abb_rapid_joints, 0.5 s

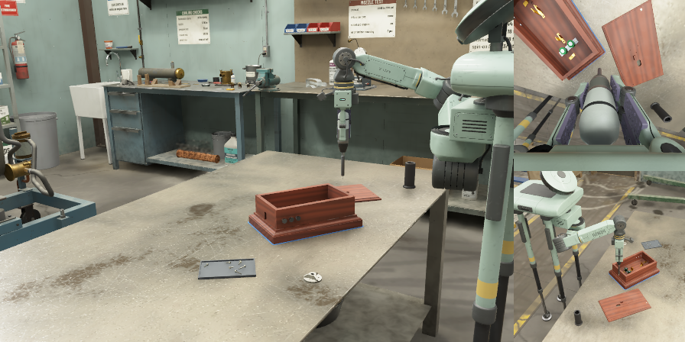R joints 79 112 -65 101 -62 108 11, 623 -168 1030, 0 0 -100, 34 -94 0, 35. Torso joints 583. Base. Camera -55 1309 1359, 55 -79 -27, -82 -57 -3
MoveAbsJ [79.4,112.2,-65.4,101.4,-62.2,107.8,11.2], vmax, fine, tool0;
g_MoveTo 35.3;
Set_torso [583.3];
Set_base [0.0,0.0,0.0];

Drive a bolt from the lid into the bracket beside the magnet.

MoveAbsJ [65.9,113.3,-65.8,103.1,-60.5,105.9,7.2], vmax, fine, tool0;
g_MoveTo 0.4;
